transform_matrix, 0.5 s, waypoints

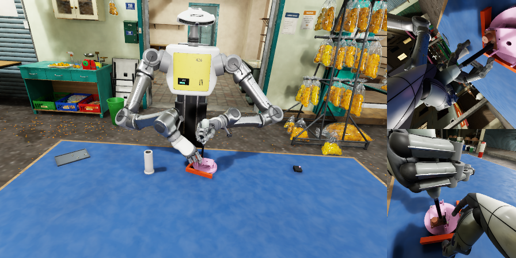R 511 41 55, -44 27 -86, 70 70 -14, 43, tips 12 10 131, 16 91 132, 7 47 80, -11 44 71. L 557 74 181, 97 -21 -11, 22 97 10, 0, tips 18 -47 133, 18 -60 134, 7 -41 79, -10 -37 74. Base. Camera 1391 39 628, -90 -1 -43, -3 100 5
right matrix: -0.563 0.703 -0.435 0.511 0.664 0.698 0.267 0.041 0.491 -0.139 -0.860 0.055; gripper: 0.043; thumb: 0.012 0.010 0.131; index: 0.016 0.091 0.132; middle: 0.007 0.047 0.080; ring: -0.011 0.044 0.071
left matrix: -0.089 0.223 0.971 0.557 0.126 0.969 -0.211 0.074 -0.988 0.104 -0.115 0.181; gripper: 0.000; thumb: 0.018 -0.047 0.133; index: 0.018 -0.060 0.134; middle: 0.007 -0.041 0.079; ring: -0.010 -0.037 0.074
base: 0.000 0.000 0.000

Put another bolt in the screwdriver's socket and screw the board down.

right gripper: 0.042; thumb: 0.012 0.011 0.131; ring: -0.011 0.044 0.070
left matrix: -0.079 0.222 0.972 0.558 0.127 0.969 -0.211 0.075 -0.989 0.107 -0.105 0.178; thumb: 0.018 -0.050 0.132; index: 0.018 -0.056 0.133; middle: 0.007 -0.043 0.075; ring: -0.011 -0.040 0.067
